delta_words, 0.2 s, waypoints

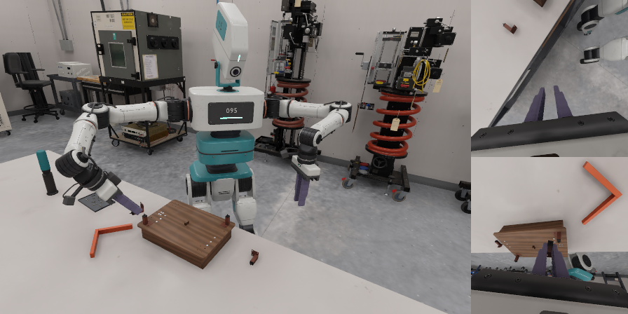R -320 524 726, 44 82 37, -66 3 75, 12. L 268 539 837, -1 100 -1, -24 0 97, 23. Base. Camera 687, 1 40 92, 100 -4 0

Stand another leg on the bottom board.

R right 33 down 2 near 10 tipnear 11 ccw 1 tipleft 6 close 12 L right 0 B500500500
